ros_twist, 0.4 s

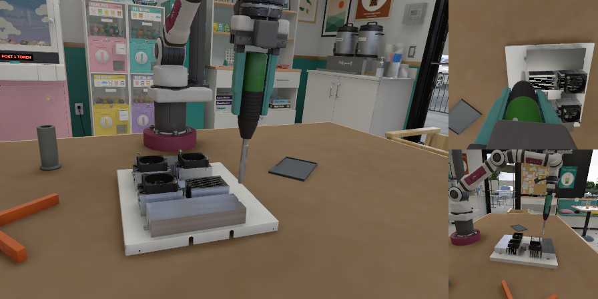R 507 -12 212, -8 0 -100, -22 -98 1, 37. Camera 949 -277 298, -85 43 -30, 43 90 5

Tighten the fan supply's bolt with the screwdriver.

twist: {linear: {x: -0.126, y: -0.138, z: 0.032}, angular: {x: 0.05, y: 0.36, z: -0.25}}
gripper: {position: 0.027}
